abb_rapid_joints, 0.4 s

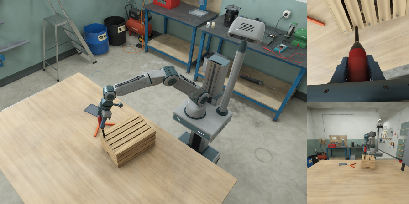R joints 15 40 -19 66 17 56 -12, 687 -291 309, 32 -13 -94, 38 92 0, 37. Torso joints 507. Base. Camera 1181 545 1351, -56 -48 -68, -66 75 2
MoveAbsJ [14.6,39.6,-19.1,66.3,16.6,56.0,-11.7], vmax, fine, tool0;
g_MoveTo 36.5;
Set_torso [507.1];
Set_base [0.0,0.0,0.0];

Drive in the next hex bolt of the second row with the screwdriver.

MoveAbsJ [14.7,40.0,-19.0,66.4,16.7,55.9,-11.7], vmax, fine, tool0;
g_MoveTo 26.5;
